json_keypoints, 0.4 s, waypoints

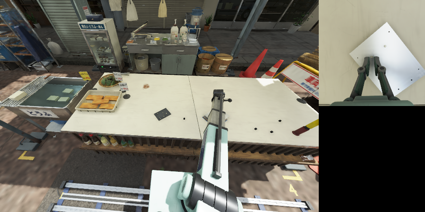R 718 -350 66, 2 -36 -93, -100 1 -2, 12. Base. Head 3 48. Camera 34 175 858, 66 4 -75, 6 -100 0
{"arm": {"points": [716.1, -306.2, 178.1, 734.3, -349.9, 66.7, 702.1, -349.6, 66.0]}, "base": [0.0, 0.0, 0.000], "head": [0.058, 0.842]}

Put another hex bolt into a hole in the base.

{"arm": {"points": [705.9, -266.5, 217.6, 734.4, -294.5, 102.6, 693.7, -289.5, 98.7]}, "base": [0.1, -0.3, 0.000]}
